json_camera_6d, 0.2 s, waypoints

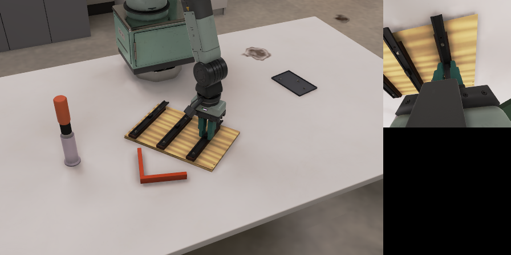R 47 17 1332, -3 78 62, 88 31 -36, 19. Camera 884, 2 -78 -63
{"arm": {"position": [0.047, 0.017, 1.332], "rotation": [0.475, -0.539, 0.696, 0.880, 0.313, -0.358], "gripper": 0.019}}

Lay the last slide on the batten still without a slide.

{"arm": {"position": [0.047, 0.018, 1.333], "rotation": [0.474, -0.539, 0.696, 0.880, 0.312, -0.357], "gripper": 0.030}}
